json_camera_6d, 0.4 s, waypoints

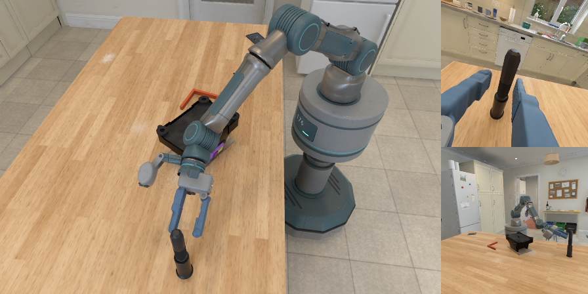R -108 200 738, -23 91 -36, -97 -18 16, 44. Base. Camera 858, 0 -67 -74
{"arm": {"position": [-0.108, 0.200, 0.738], "rotation": [-0.078, -0.384, -0.920, -0.971, -0.181, 0.157], "gripper": 0.044}, "base": [0.000, 0.000, 0.000]}

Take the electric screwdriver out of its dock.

{"arm": {"position": [-0.108, 0.202, 0.738], "rotation": [-0.077, -0.384, -0.920, -0.971, -0.183, 0.157], "gripper": 0.044}, "base": [0.000, 0.000, 0.000]}
